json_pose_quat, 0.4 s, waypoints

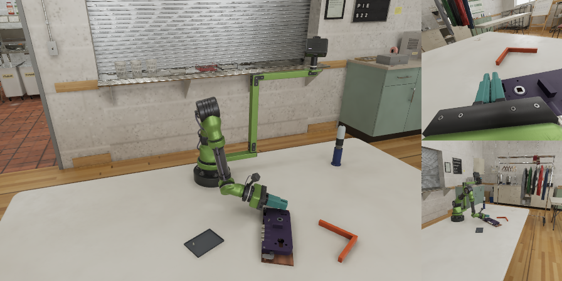R 358 169 55, 48 84 -25, 87 -50 0, 6. Camera 1160 -344 725, -88 26 -40, 29 96 -2
{"arm": {"position": [0.358, 0.169, 0.055], "rotation": [0.309, -0.684, -0.396, -0.530], "gripper": 0.006}}

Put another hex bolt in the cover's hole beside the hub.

{"arm": {"position": [0.360, 0.169, 0.047], "rotation": [0.308, -0.684, -0.396, -0.529], "gripper": 0.011}}
